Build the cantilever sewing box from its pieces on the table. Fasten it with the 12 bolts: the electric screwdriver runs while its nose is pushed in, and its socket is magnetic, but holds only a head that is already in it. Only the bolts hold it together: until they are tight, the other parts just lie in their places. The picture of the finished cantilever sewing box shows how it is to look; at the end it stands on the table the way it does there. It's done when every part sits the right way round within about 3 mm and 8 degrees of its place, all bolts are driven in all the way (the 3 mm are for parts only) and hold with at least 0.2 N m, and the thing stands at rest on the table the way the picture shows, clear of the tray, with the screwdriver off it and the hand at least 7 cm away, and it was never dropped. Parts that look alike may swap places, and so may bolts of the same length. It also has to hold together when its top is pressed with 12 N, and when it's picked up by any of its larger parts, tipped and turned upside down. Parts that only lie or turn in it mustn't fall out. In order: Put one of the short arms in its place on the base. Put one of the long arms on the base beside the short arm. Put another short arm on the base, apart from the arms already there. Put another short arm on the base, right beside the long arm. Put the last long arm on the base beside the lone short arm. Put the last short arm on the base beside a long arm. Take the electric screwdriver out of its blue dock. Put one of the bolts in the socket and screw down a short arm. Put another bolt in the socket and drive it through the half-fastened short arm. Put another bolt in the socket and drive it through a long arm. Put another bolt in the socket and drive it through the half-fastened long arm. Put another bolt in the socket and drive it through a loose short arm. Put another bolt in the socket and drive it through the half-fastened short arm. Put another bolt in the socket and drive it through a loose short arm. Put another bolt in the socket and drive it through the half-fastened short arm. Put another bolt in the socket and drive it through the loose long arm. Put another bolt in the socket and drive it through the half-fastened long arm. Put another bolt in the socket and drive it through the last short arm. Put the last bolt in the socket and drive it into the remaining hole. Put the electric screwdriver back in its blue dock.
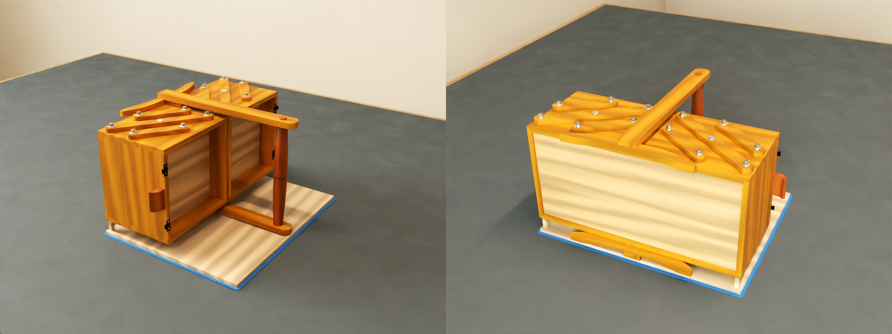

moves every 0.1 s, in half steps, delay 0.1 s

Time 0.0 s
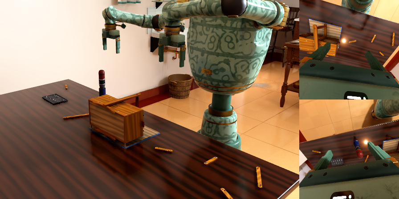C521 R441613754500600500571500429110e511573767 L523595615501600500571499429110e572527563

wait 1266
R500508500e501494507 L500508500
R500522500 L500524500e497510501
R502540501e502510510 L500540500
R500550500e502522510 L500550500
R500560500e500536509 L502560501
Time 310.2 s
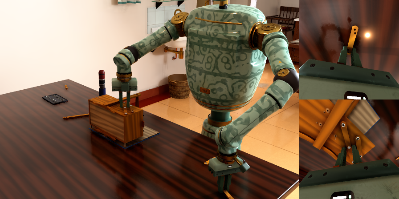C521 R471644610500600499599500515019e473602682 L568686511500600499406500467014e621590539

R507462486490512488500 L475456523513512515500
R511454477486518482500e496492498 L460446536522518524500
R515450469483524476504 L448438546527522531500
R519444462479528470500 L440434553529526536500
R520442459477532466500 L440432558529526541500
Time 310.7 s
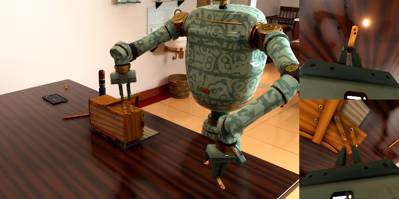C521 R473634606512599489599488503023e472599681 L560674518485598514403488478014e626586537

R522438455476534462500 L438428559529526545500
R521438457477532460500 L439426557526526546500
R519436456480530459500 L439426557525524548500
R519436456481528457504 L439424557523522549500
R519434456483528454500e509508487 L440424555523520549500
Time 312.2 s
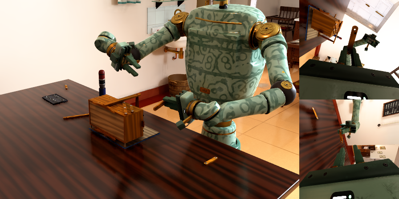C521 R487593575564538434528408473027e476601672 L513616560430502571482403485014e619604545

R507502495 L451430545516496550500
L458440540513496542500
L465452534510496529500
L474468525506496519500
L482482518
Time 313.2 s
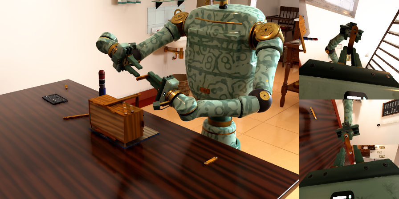C521 R488593574564538434527408474027e477602671 L498597574435463566525407472014e604615556

hold
hold
L502498501499500502500
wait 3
B500498500
B500493500
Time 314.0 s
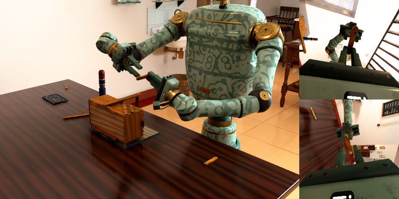C521 R488593574564538434527408474027e477602671 L498597574435463566526407473014e604615556

B500485500
R498498504499500497500 B500476500
B499468500
B499460500
B499454501
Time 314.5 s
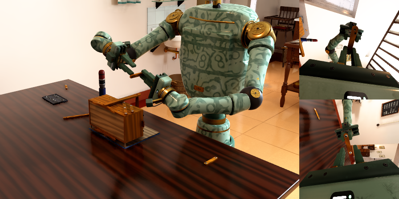C521 R480593582565537434526407474027e471602678 L490597582435463566526407473014e597615563

B499448501
R499500502 B499443500
B500440500
B500439500
B499438500
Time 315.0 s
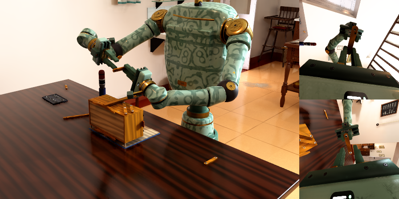C521 R458593605565537434526407474027e447602702 L468597605435463566526407473014e574615587

B499439500
B499441501
B499445501
B499449500
B499456500
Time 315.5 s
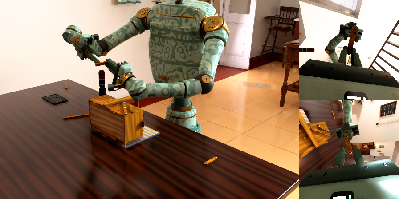C521 R440593625565537434526407474027e430602720 L449597624435463566526407473014e557615605

B500463500
L504500497 B500469500
B500478500
B500487500
hold
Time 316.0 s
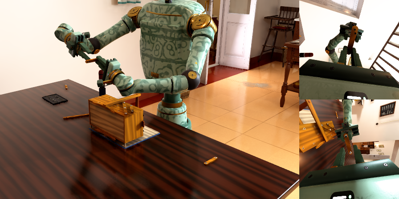C521 R428593637565537434526407474027e418602733 L438597636435463566526407473014e545615618

hold
hold
hold
hold
hold
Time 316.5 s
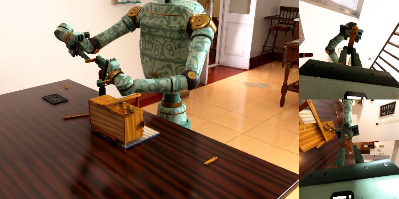C521 R428593637565537434526407474027e417602734 L438597636435463566526407473014e544615619

hold
hold
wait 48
R504500500
R506502496501500503500
R511506492503500504500
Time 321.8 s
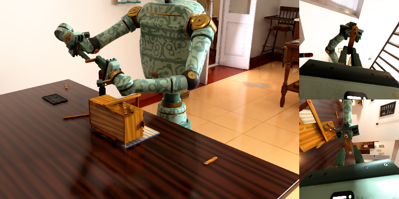C521 R428593636565537434526407474027e417602734 L438597636435463566526407473014e544615619

R513508491503500504500
R516508490503500504500
R513508491503500504500
R512506490
R511506492
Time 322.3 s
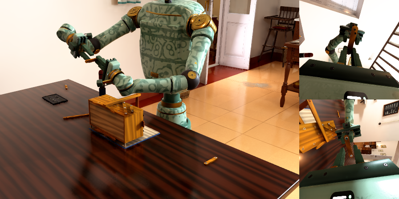C521 R431595634564541435529409472027e418602732 L438597636435463566526407473014e544615619

R508504493
R506502496
R505500498
hold
hold
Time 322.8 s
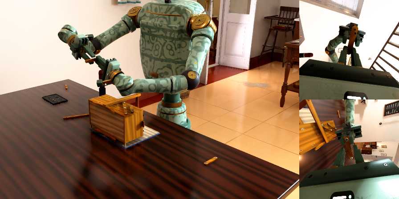C521 R433596632564541435530409471027e419602731 L438597636435463566526407473014e544615619

R500498500500500500473
hold
hold
hold
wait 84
L502500501500500500515
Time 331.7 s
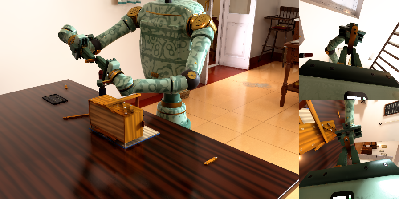C521 R433596632564541435530409471013e419602731 L438597636435462566526407473014e544615619

L502500501500500500514
R502500501
hold
hold
R498498504 L503500499
R495496506 L507502495
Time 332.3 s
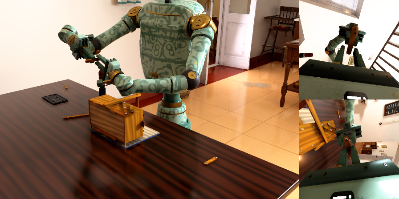C521 R433596632564541435530409471013e419602731 L438597636435462566526407473028e544615619

R490492511 L512506488
R488494514502502501500 L520510483498500499500
R489500517508504502500 L531518477494500495500
R496510518516506503500 L545528471488500488500
R502522519527508504500 L560538465482500482500
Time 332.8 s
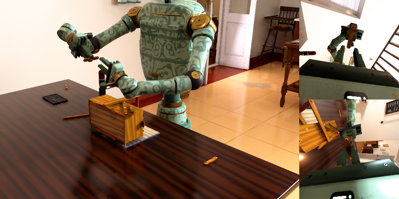C521 R431596635562544435529410467013e417601733 L443600632434466567524406476028e548614618

R511534519535512506500 L572546462477500478500
R514546516543518508500 L580552459474502476500
R519554516548522510500 L586556457471502472500
R521556517550524511500 L587558454469502472500
R520556519547524512500 L587558454469500472500
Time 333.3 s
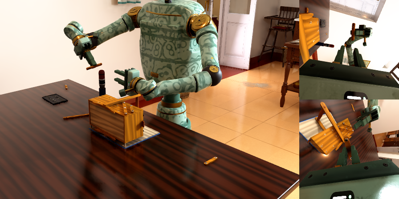C521 R434607640549569447527430434013e413596735 L463614621429496571502400497028e567607610

R520556519545526513500 L587556454469502472500
R520556519543528517500e503478477 L588558452470502470500
R520554519542532518500 L590558453468502469500
R518554518542534518500 L591556451468502471500
R518552518539532519500 L591556451469502472500
